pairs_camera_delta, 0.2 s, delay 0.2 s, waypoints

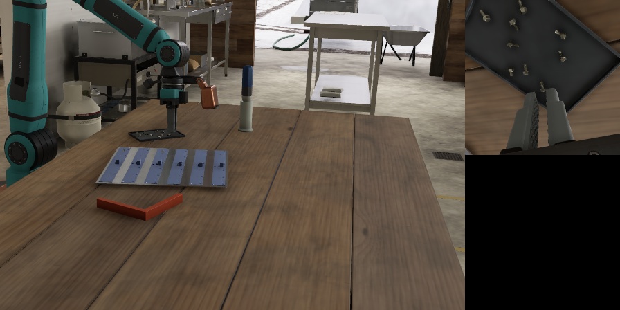R -184 -81 1911, -3 99 15, 18 -14 97, 11. Base. Camera 502, 3 -96 -29

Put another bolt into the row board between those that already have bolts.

position x=+0 y=+9 z=+4 rotation rx=+0.0 ry=+0.3 rz=+0.1 | base forward=+0 left=+0 turn_left=+0.0
